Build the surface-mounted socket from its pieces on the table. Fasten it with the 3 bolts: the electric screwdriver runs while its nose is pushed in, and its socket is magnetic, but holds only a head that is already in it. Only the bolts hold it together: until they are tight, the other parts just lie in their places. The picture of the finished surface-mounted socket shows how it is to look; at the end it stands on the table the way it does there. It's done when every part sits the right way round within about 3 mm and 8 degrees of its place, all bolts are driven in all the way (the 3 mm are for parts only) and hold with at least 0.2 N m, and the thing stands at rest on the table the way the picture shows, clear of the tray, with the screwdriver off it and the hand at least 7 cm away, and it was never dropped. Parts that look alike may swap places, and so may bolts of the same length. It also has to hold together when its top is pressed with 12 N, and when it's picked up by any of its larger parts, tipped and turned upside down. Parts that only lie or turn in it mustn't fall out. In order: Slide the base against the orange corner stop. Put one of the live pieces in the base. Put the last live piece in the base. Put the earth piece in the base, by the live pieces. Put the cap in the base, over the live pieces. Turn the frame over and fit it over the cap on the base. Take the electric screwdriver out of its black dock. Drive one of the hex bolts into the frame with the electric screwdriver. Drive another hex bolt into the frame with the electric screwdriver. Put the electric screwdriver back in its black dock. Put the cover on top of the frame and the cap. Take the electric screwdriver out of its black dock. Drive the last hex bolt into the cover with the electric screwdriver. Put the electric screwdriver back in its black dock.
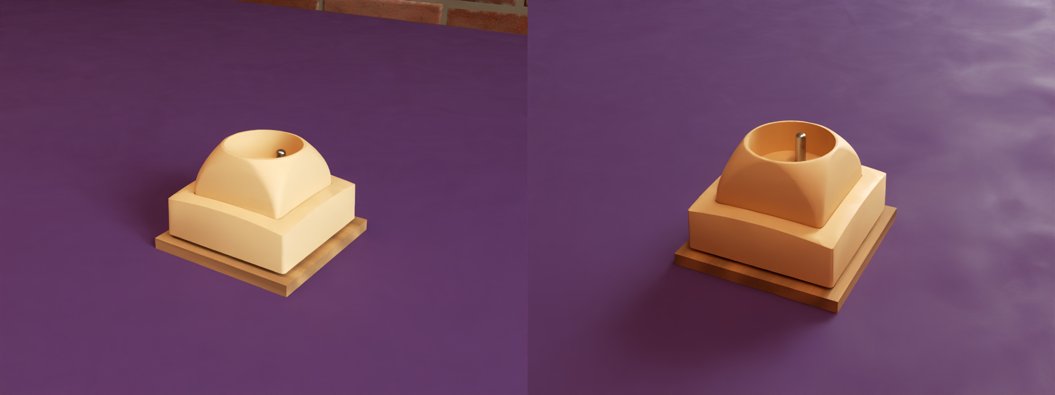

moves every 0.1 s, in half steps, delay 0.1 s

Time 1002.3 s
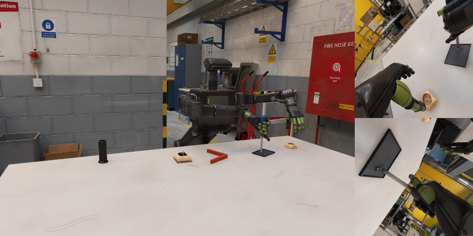C511 R614586582487527405598516491000t567595579i521536582m505529570r489526565l473539574e526559608 L668588621501600500491500600085t515503625i521403625m504403625r488402622l472403606e694551716

R512504515
R511504507
R509502501
R506504498
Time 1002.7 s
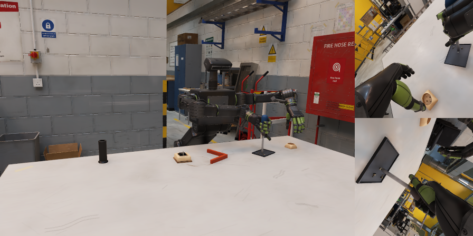C511 R617586584487527405598516492000t567595579i521536582m505529570r489526565l473539574e529559609 L668588621501600500491500600085t515503625i521403625m504403625r488402622l472403606e694551716

R503502497
R499500498
R498496501
R498492501
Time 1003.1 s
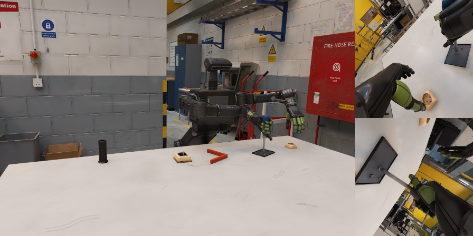C511 R618585584487528405598516492000t567595579i521536582m505529570r489526565l473539574e529559609 L668588621501600500491500600085t515503625i521403625m504403625r488402622l472403606e694551716

R498490501
R498486501
hold
R497492503
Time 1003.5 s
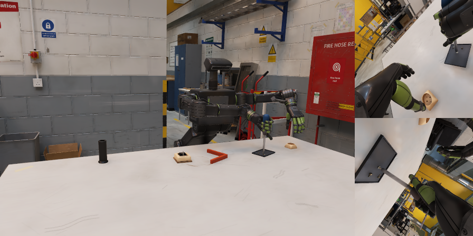C511 R618584584487527405598516491000t567595579i521536582m505529570r489527565l473539574e529558609 L668589621501600500491500600085t515503625i521403625m504403625r488402622l472403606e694551716

hold
hold
hold
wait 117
R495496498
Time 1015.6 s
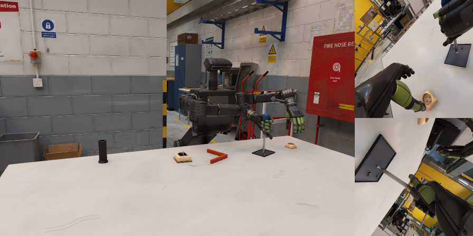C511 R618584584487527404598516491000t567595579i521536582m505529570r489527565l473539574e529558609 L668589621501600500491500600085t515503625i521403625m504403625r488402622l472403606e694551716

R492496495
R492500495
R492504496502500499500
R497504503
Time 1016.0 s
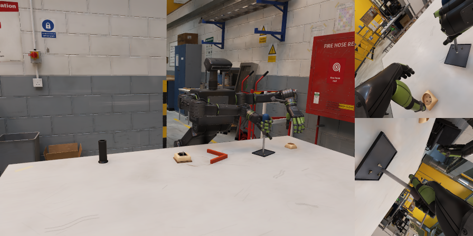C511 R617584582487527405598516491000t567595579i521536582m505529570r489527565l473539574e528558608 L668589621501600500491500600085t515503625i521403625m504403625r488402622l472403606e694551716

R501502508
R505500513
R503498514
R502494510
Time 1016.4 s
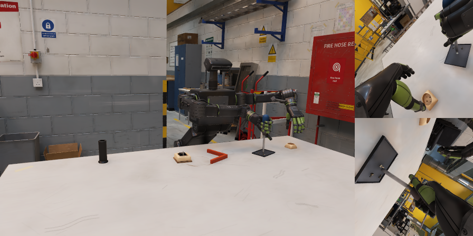C511 R618585585487527405598516491000t567595579i521536582m505529570r489526565l473539574e529559609 L668589621501600500491500600085t515503625i521403625m504403625r488402622l472403606e694551716

R501490508
R500488504
R499488503
hold
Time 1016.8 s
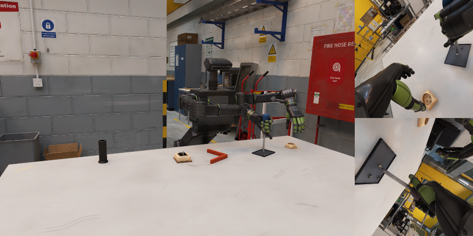C511 R618584585487527405598516491000t567595579i521536582m505529570r489526565l473539574e530558609 L668589621501600500491500600085t515503625i521403625m504403625r488402622l472403606e694551716

R496494501
hold
R498496501
R498496501
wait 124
R497498499
R499500496499500498500
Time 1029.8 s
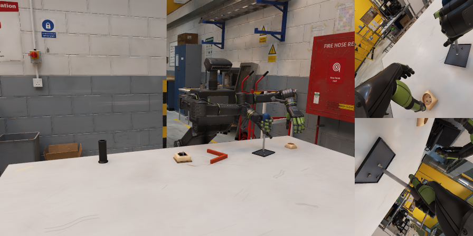C511 R618583585487527405598516491000t567595579i521536582m505529570r489526565l473539574e530558609 L668589621501600500491500600085t515503625i521403625m504403625r488402622l472403606e694551716

R499504498
R499506503e505498502
R501504508500500500500 Le500500500
R502498512e511498502
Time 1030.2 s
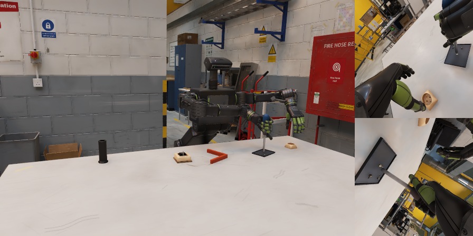C511 R619584585487526404598515491000t567595579i521536582m505529570r489526565l473539574e530558609 L668588621501600499491501600085t515503625i521403625m504403625r488402622l472403606e694550716

R504498516
R504484511
R500490506
R499490503
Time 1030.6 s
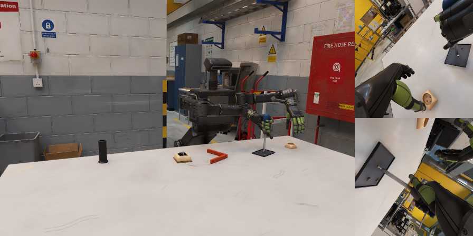C511 R620584587487526404598515491000t567595579i521536582m505529570r489526565l473539574e532558609 L668588621501600500491500600085t515503625i521403625m504403625r488402622l472403606e694551716

hold
hold
hold
hold
R496496501
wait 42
R498496501
R494496496
R492496490
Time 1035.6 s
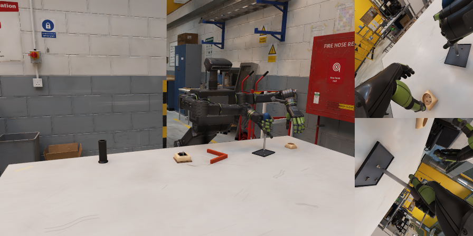C511 R620583587487526404598515491000t567595579i521536582m505529570r489526565l473539574e532557609 L668589621501600500491500600085t515503625i521403625m504403625r488402622l472403606e694551716

R487496483
R484498480
R485500482
R486504486
